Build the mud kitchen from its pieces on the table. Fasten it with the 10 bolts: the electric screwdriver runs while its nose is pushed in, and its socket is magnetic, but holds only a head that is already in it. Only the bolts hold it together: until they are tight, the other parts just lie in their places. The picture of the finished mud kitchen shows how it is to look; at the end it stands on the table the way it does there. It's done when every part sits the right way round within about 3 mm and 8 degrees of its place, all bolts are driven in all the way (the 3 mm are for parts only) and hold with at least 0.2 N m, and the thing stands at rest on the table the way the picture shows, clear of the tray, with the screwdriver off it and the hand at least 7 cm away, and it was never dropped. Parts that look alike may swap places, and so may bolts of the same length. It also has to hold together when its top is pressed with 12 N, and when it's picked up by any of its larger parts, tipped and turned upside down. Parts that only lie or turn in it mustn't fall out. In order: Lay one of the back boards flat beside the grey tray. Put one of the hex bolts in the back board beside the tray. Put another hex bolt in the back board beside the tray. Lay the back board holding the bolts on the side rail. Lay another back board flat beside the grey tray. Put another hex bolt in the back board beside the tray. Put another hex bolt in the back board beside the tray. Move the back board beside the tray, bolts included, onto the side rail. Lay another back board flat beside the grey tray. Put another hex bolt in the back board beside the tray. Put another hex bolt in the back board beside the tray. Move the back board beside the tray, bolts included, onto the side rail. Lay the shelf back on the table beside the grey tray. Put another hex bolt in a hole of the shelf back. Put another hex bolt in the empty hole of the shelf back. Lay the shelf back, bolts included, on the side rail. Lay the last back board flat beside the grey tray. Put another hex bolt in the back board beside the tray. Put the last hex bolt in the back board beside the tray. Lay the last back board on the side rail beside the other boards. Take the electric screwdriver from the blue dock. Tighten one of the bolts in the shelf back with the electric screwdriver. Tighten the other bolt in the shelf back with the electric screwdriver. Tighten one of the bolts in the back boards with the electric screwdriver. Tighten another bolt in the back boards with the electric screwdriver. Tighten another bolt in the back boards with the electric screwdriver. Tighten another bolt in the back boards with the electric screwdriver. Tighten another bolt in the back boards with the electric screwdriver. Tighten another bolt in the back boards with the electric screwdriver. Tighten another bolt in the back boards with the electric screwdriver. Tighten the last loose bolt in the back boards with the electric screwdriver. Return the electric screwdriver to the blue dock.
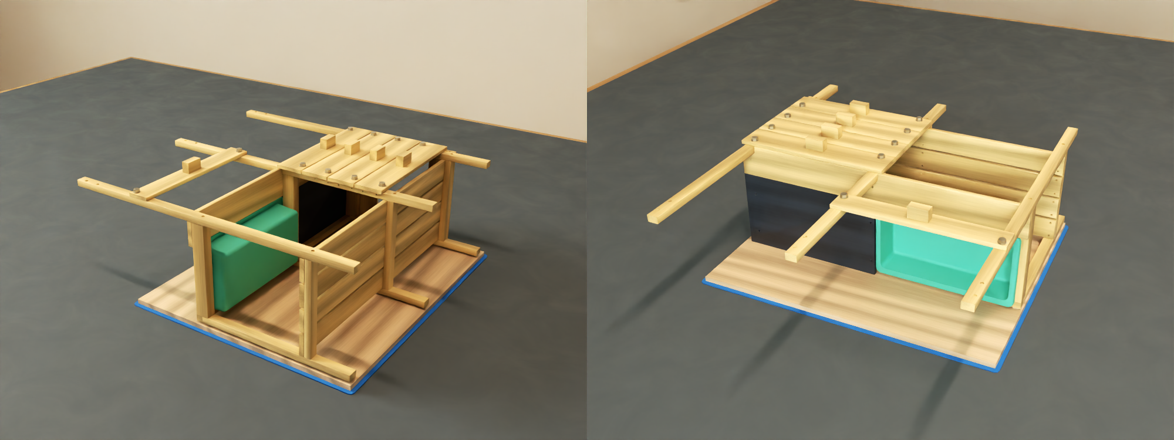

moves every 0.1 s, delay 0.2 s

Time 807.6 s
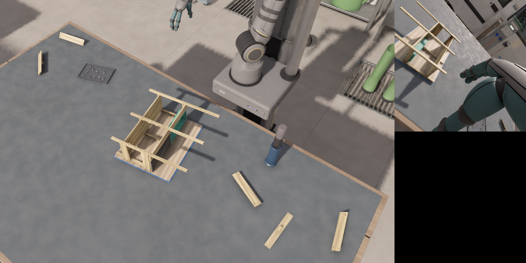C553 R488703534500600500442499418081t513490603i518589604m503589605e576667541

R499500499
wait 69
R499499500
R499495500e500496500
R499489500e500489500
R499481499e500480500
R499474499e500472500
R499468499e500466500
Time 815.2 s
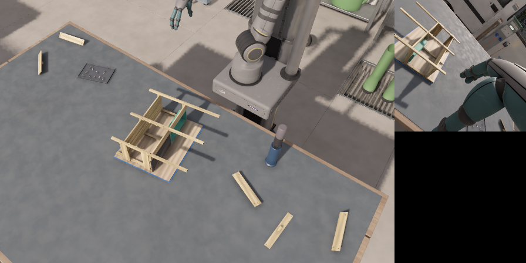C553 R488701534500600500442499418081t513490603i518589604m503589605e576666541

R499464499e500462500
R499462499e501458501
R499462500e502455501
R499465500e503454502
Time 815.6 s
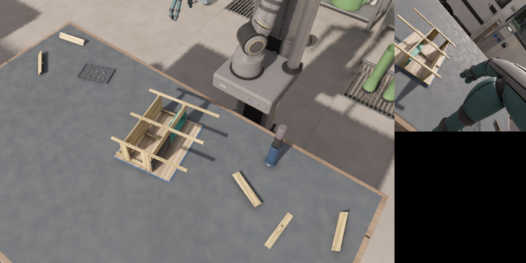C553 R488690534500600499442499418081t513490603i518589604m503589605e576656540

R499469500e503455502
R499476499e504458503
R500483499e505465503
Re504474503
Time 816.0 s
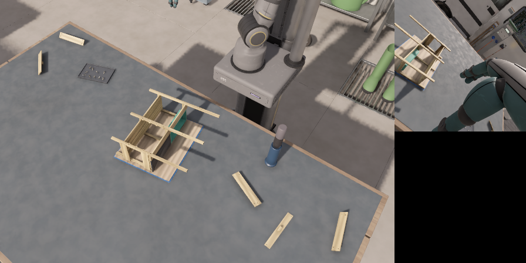C553 R488678534500600500442499418081t513490603i518589604m503589605e575646540

hold
hold
hold
hold
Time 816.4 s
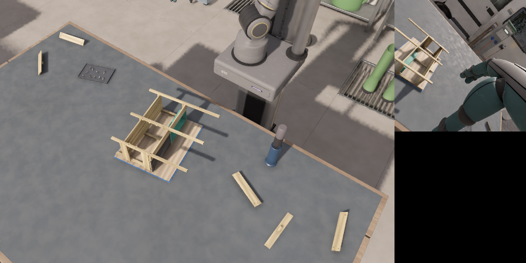C553 R488672534500600499442499418081t513490603i518589604m503589605e576637541

hold
hold
hold
hold
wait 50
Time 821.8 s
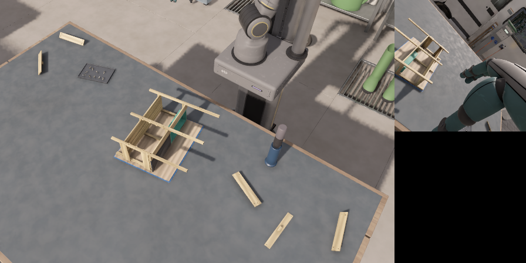C553 R488672534500600500442499418081t513490603i518589604m503589605e576637541

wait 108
B500499500
B501494500
B503485500
B506475500
B508465499
B509457499
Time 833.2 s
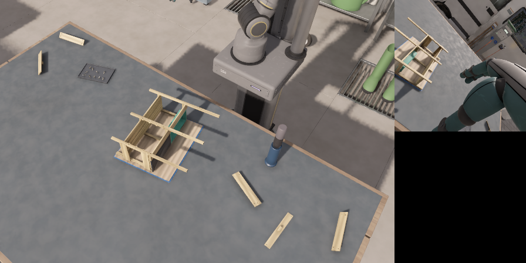C553 R486672535500600500442499418081t513490603i518589604m503589605e574637542

B511450499
B512443499
B513438499
B514434499
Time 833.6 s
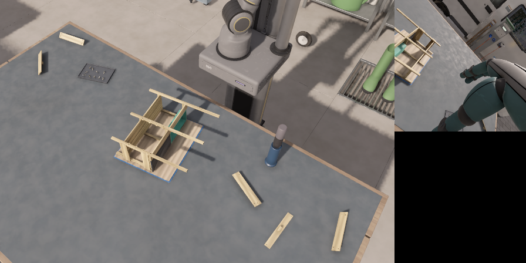C553 R469672543500600500442499419081t513490603i518589604m503589605e557637549

B515432499
R498500499 B515431500
B514432500
B514434499
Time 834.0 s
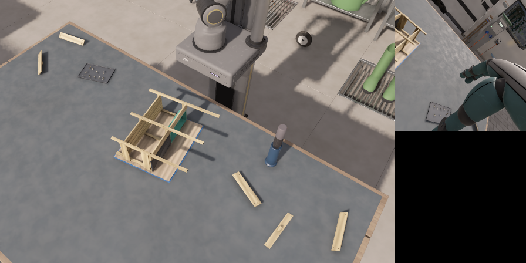C553 R443672554500600500442499419081t513490603i518589604m503589605e531637560

B513437499
B512442499
B511448499
B510456499
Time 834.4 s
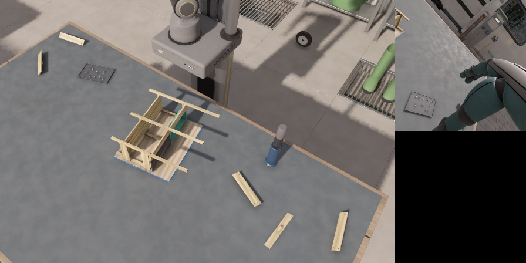C553 R416672566500600499442499419081t513490603i518589604m503589605e505637571

B508464500
B506473500
B504482500
hold
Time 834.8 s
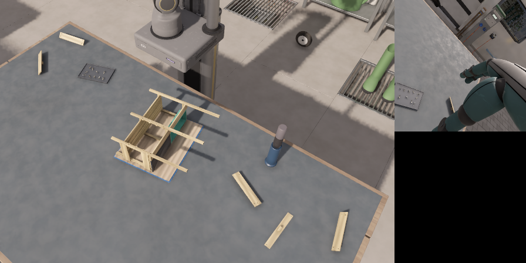C553 R399672573500600499441499419081t513490603i518589604m503589605e487637579

hold
hold
hold
hold
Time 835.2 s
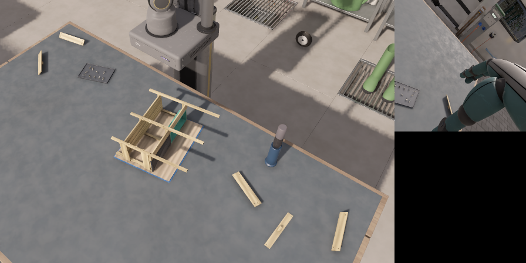C553 R394672576500600499441499419081t513490603i518589604m503589605e482637581

hold
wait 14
Rt500501500i500499500m500498500
R495505500t500504501i500498501m500499500
R490513502501499499500t500510503i500494502m500496501
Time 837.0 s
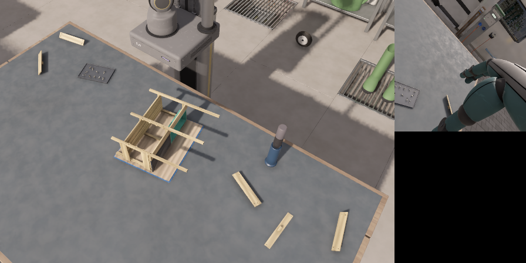C553 R394672575500600500441499419081t513490603i518589604m503589605e483637581

R481525505503498498500t500519504i500487503m500491501
R472535508504497497500t500518503i500487503
R466543510505497497500t501519502i499487502m500492500
R464546510505497497500t501517499i499490500m500494499
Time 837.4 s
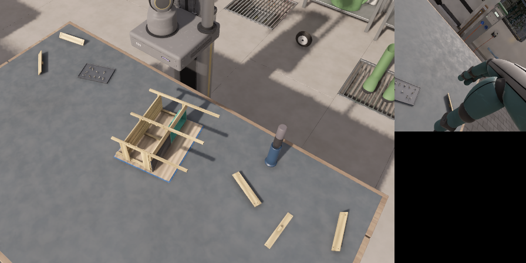C553 R390678577501600502443502418066t513503606i518579607m503583606e479636581

R463547510505497497500t501511499
R463547510505497497500t500508498i500495499m500497500
R464547511505497498500t499489498i501500498m500493500
R465545512505497498500t499491498i501500498m500491500
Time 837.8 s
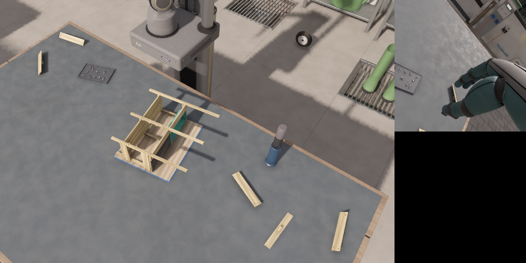C553 R377695580506600507446509416038t514521607i517567608m503576605e462633577

R466544513505497498500t499486499i501506499m500498500
R466545513505497498500t500498499i500499499m500495500
R467546514505497498500t500497500i500502500m500501500
R467547513505497498500t500502500i500499500m500498500
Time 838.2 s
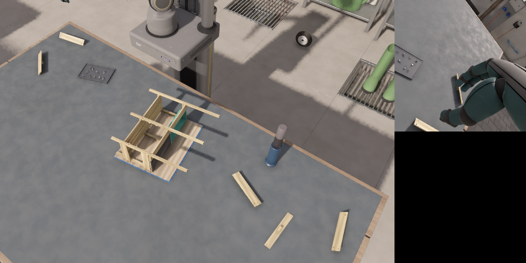C553 R366709584509599513450516415043t513513605i518567606m504569605e441637571

R467546514505496498500t500501500i500499500m500499500
R467545514505496498500m500498500
R467544515505497498500t500503500
R466545516505497498500t500509499i500495499m500497499
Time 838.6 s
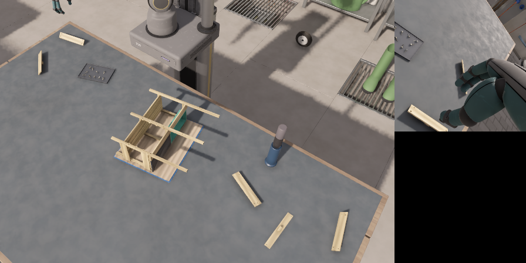C553 R352729590512597521455524414043t513512605i518567606m504567606e422647569

R466545515505497499500t501515498i500491499m500495499
R467545515505497499500t500499500i500499500m500499500
R473537512504497499500
R480527509504498499500
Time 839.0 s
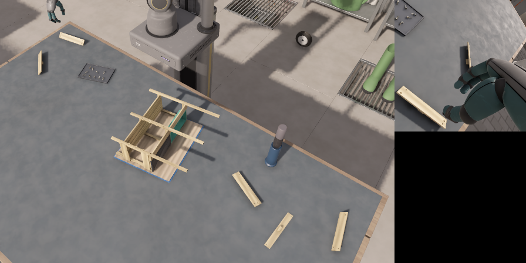C553 R340745596514595527459530414028t513522604i518561605m504564605e408662572

R488514505
R495506502t500499500
R499501500500500501500
hold
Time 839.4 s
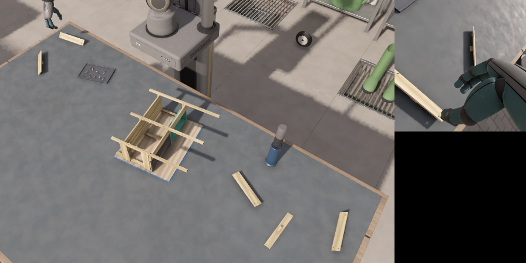C553 R333754599515594531462535414038t513514605i518564605m504565605e401676576

hold
hold
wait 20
R500501500499500501500
R501503501496500502500
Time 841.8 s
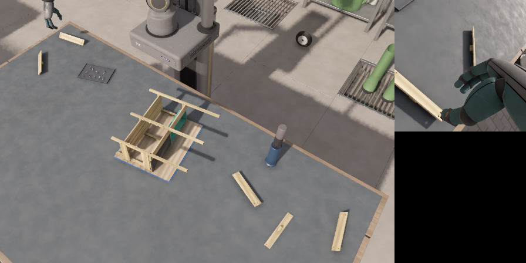C553 R333755599514594531462534414038t513514605i518564605m504565605e401676576

R504507503492499503500
R507511505488499505500
R510515505485499506500
R511516504483499507500
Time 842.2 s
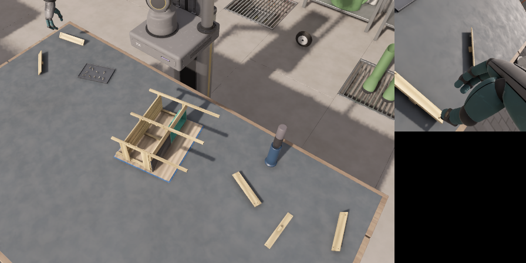C553 R334756599512596527461530413038t513514605i518564605m504565605e401676578

R511516503483499507500
R511516501483499508500
R513516500483500508500
R516515500483500508500
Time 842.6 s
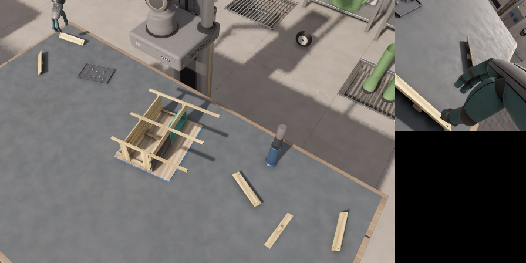C553 R337763601503600505461506408038t513514605i518564605m504565605e402677586

R518514501483500508500
R519515500483500508500
R518515498485501507500
R516514497486501507500
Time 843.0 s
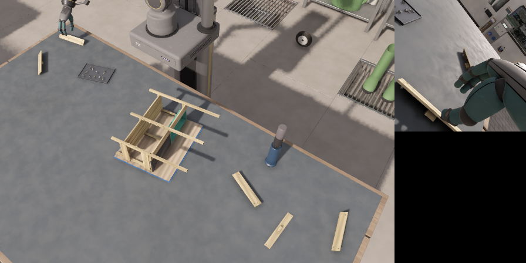C553 R342768600495599486462485409038t513514605i518564605m504565605e404680595

R512512498490501505500
R507512499493501503500
R503510500497500501500
R501510500e498511500
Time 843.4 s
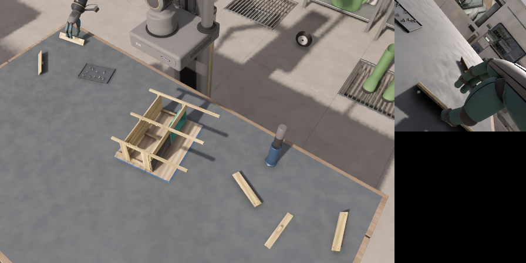C553 R348773600486593467463465414038t513514605i518564605m504565605e406685602

R500507500
R499505500
R499502501
hold
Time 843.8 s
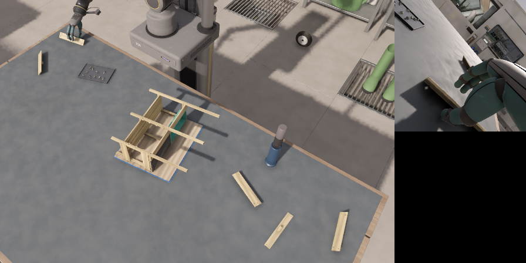C553 R349777600486593466463463415038t513514605i518564605m504565605e406689603

hold
R500500499
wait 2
Rt500501500
Rt501508499i500495500m500497500
Rt501516497i500490499m500495499
Rt502522494i500486497m500492498
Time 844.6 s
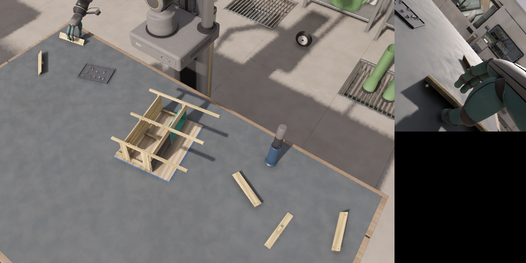C553 R348777600486593466463463415038t513515605i518564605m504565605e406689603

Rt501515496m500493498
Rt499491502i500504501m500499501
Rt498487504i500506502m500500501
Rm500501501
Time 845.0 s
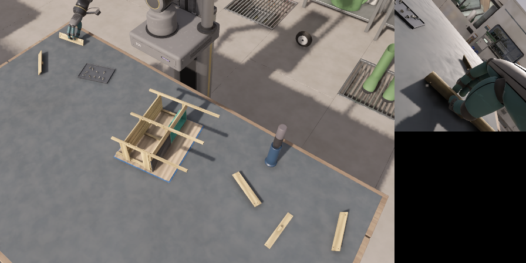C553 R348777600486593466463463415007t514534600i518551603m504557604e406689603

Rt500498501i500499500m500498500
Rt501505500m500499500
Rt501512497i500493498m500497499
Rt502518494i499490497m500495498
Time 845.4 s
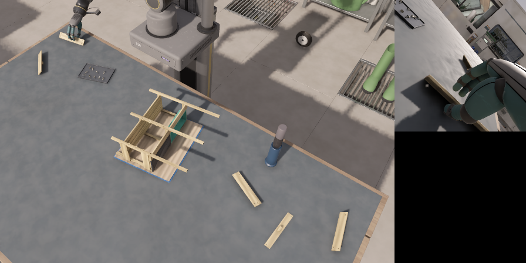C553 R348777600486593466463463415022t513522604i518556605m504557605e406689603

Rt501514496m500495499
Rt502515494i499490497m500494499
Rt501508497i500493498m500497499
Rt500506498m500497499
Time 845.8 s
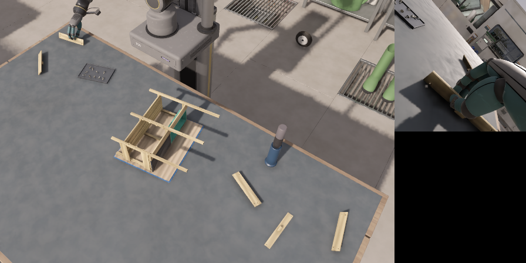C553 R348777600486593466463463415002t514536601i517549603m504553603e406689603

Rt500506497i500491497
Rt500506498i500492498m500498500
Rm500498500
Rt500505498i500494498
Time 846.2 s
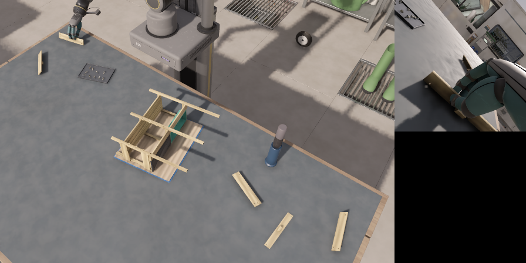C553 R348777600486593466463463415000t514537601i517549603m504550603e406689603

Rt500503499i500495499m500499500
Rt500500501i500497500m500500501
Rt500499501i500499500m500501501
Rt500498501
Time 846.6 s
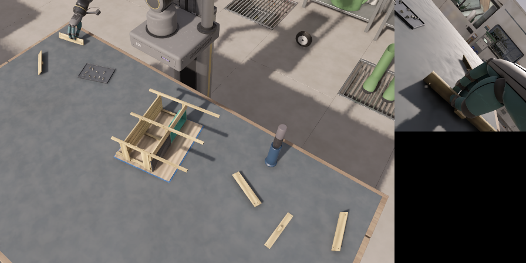C553 R348777600486593466463463415000t514536601i517548604m503550604e406689603

Rt500502500i500498500m500499500
Rt501505498i500496499m500498499
Rt501506498
Rt501506498i500495498m500498499
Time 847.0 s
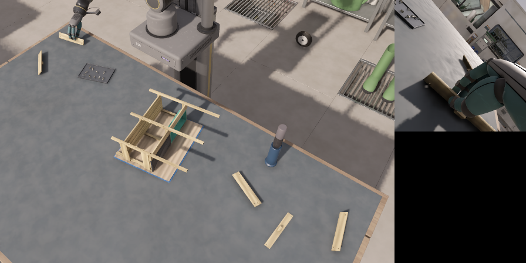C553 R348777600486593466463463415002t513534603i518548604m503550604e406689603

Rm500498500
hold
Rm500499500
Rt501506498
R500500499502500499500
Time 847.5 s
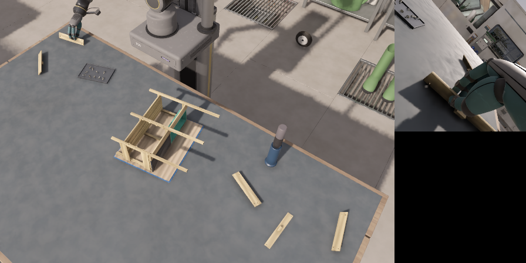C553 R348777600486593466463463415000t514535603i518547604m503549604e406689603

R500500497508500497500
R499500495514500494500
R498500494518500492500
R498500494519500491500
R498500494519500491500
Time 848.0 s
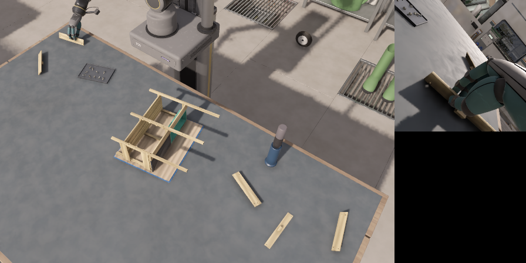C553 R348777600489596474462471412000t514535603i518547604m503549604e405686600

R499500494519500491500m500499500
R498500494519500491500
R498500494519500491500
R498501494519500491500t502507498
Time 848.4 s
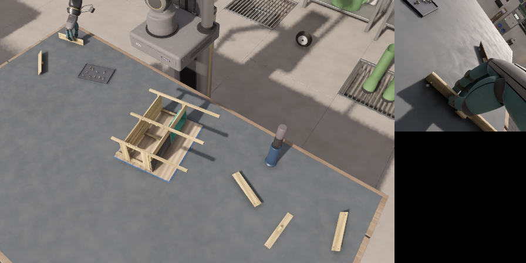C553 R348777599499600497460497408000t513535603i518547604m503549604e403678590

R498502495520500491500
R498503495520500491500t502507497
R498503495519500491500
R498504495519500491500
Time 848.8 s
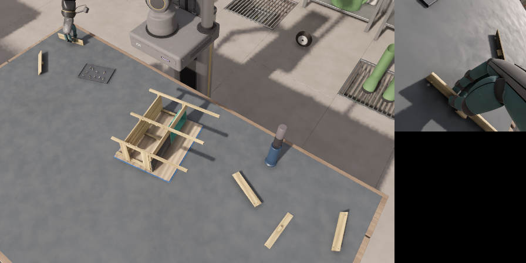C553 R348777597510597521461523411001t514535603i518547604m503549605e402676579

R498504496519499491500
R498505496519499492500
R498505496519500492500
R499504496520500491500e498523468
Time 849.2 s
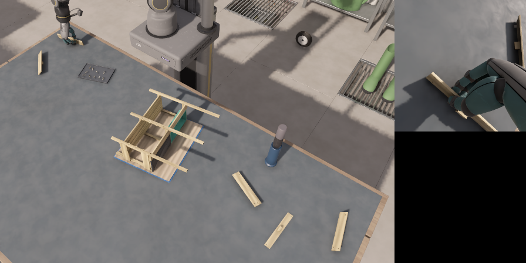C553 R347777596518589541464545418001t514535603i518547604m503549605e401678568

R499503496518500492500
R500502497512500495500
Ri499495498m500501500
R500501500501500499500
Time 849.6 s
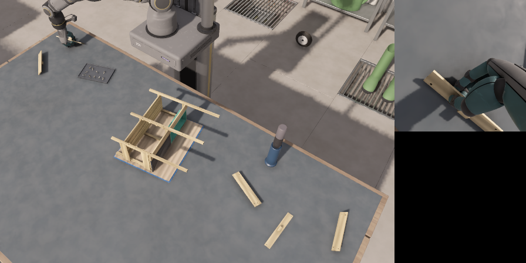C553 R347778595527573563471568433000t515536603i518547604m503548605e400685557

Rm500501501
hold
hold
Rt500505498i500496499
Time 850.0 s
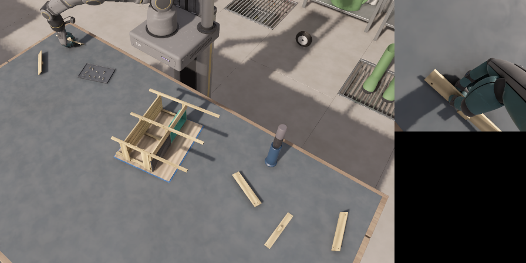C553 R347778595528569566472572436000t515536602i517548604m504548604e400687555

Rt500501500i500499500
R500501499t500499500i500501500m500501500
R499501496
R498500493t500501500i500499500
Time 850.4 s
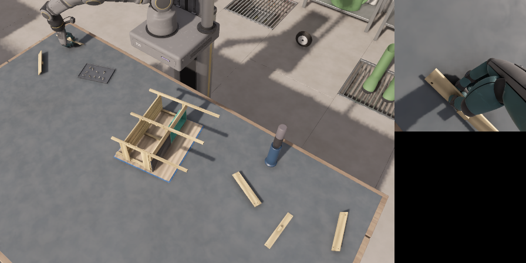C553 R347778595528569566472572436000t514535603i517548605m504548605e400687555

R497500491t500500499i500500499m500502500
R496500491t500499500i500502500m500504500
R496500491
R496499491499500500500t500497500i500503500m500507501
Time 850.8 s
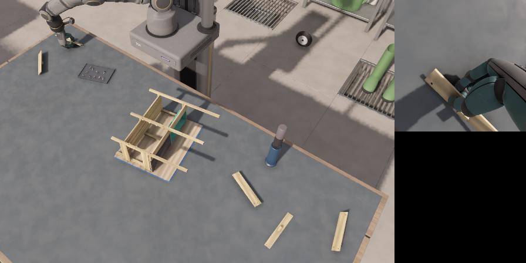C553 R346778593528569566472572436002t514534603i517549604m504548604e400687554

R498495494494500503500i500501500m500508501
R499489498488500505500i500501500m500508502
R500485501485500507500t499494501i500503501m500510502
R499484502484500508500t499493502i500505501m500504501
